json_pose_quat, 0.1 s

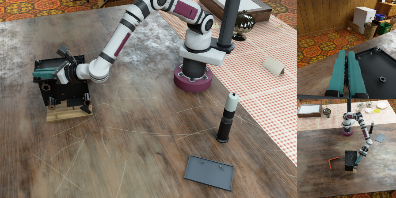R 468 -412 220, 10 -96 -27, -99 -10 0, 6. Camera 1024 250 795, -68 -31 -66, -42 91 1
{"arm": {"position": [0.468, -0.412, 0.220], "rotation": [0.405, 0.592, -0.534, 0.448], "gripper": 0.006}}

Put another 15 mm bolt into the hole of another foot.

{"arm": {"position": [0.469, -0.411, 0.217], "gripper": 0.000}}
